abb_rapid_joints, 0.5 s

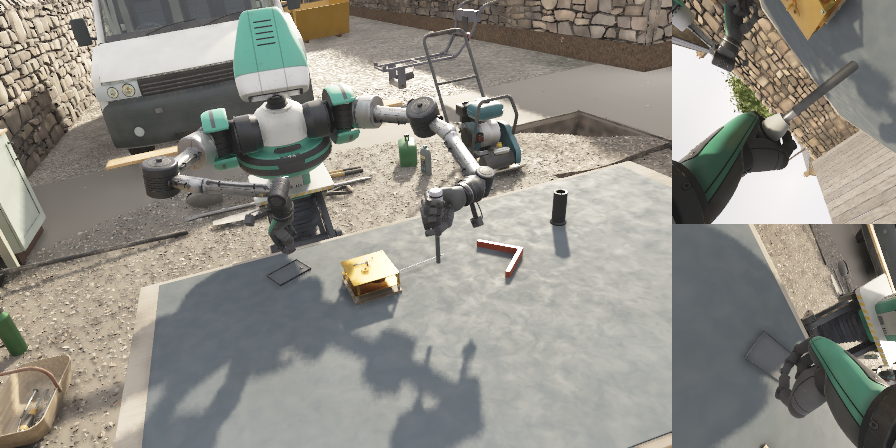R joints 103 36 -102 105 109 -89 -139, 413 -84 847, 21 24 -95, -89 -36 -29, 0, tips 18 41 106, 19 53 107, 6 45 63, -11 43 56, -22 42 51. L joints 105 43 -120 50 26 64 -21, 725 227 1003, 87 -50 -2, 50 86 6, 0, tips 35 -65 102, 20 -38 68, 5 -37 68, -9 -32 64, -22 -31 61. Torso joints 202. Base. Camera 1609 -162 1563, -87 16 -47, 26 96 -14
T_ROB_R: MoveAbsJ [102.9,36.4,-101.6,105.3,108.9,-88.9,-138.9], vmax, fine, tool0;
T_ROB_R: g_MoveTo 0.0;
T_ROB_R: Set_thumb [17.9,40.8,105.6];
T_ROB_R: Set_index [19.3,53.4,107.3];
T_ROB_R: Set_middle [6.4,44.9,62.7];
T_ROB_R: Set_ring [-10.5,42.6,55.9];
T_ROB_R: Set_little [-21.8,41.9,51.0];
T_ROB_L: MoveAbsJ [104.8,42.9,-120.3,50.2,26.0,64.3,-20.9], vmax, fine, tool0;
T_ROB_L: g_MoveTo 0.0;
T_ROB_L: Set_thumb [35.2,-65.3,102.0];
T_ROB_L: Set_index [20.0,-37.8,68.3];
T_ROB_L: Set_middle [5.3,-36.5,68.0];
T_ROB_L: Set_ring [-9.2,-32.0,63.6];
T_ROB_L: Set_little [-21.9,-31.0,60.6];
Set_torso [202.4];
Set_base [0.0,0.0,0.0];

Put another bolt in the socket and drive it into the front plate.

T_ROB_R: MoveAbsJ [101.5,47.0,-96.5,108.0,113.4,-76.4,-136.9], vmax, fine, tool0;
T_ROB_R: Set_thumb [18.8,45.4,103.3];
T_ROB_R: Set_index [19.5,50.1,105.5];
T_ROB_R: Set_middle [6.4,44.7,62.8];
T_ROB_R: Set_ring [-10.8,42.9,55.6];
T_ROB_R: Set_little [-21.3,41.7,51.2];
T_ROB_L: MoveAbsJ [105.5,43.3,-120.5,51.0,25.7,63.9,-20.4], vmax, fine, tool0;
T_ROB_L: Set_thumb [33.9,-69.4,99.5];
T_ROB_L: Set_index [21.8,-43.9,56.3];
T_ROB_L: Set_middle [6.4,-43.5,57.0];
T_ROB_L: Set_ring [-11.1,-42.0,54.7];
T_ROB_L: Set_little [-22.6,-41.7,48.0];
Set_torso [201.0];
